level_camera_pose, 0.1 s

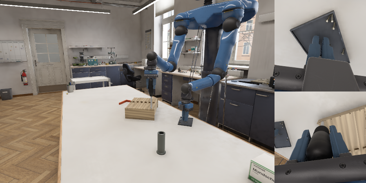R 96 241 1153, -5 98 -20, -94 2 34, 37. L 335 465 1086, 1 100 0, -56 0 83, 7. Base. Camera 501, 0 23 97, 100 2 0
R524560538495598480406502534037 L584616522501600500444500583007 B500500500

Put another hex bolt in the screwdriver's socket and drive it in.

R524559539495598480406502534028 L584616522501600500444500583009
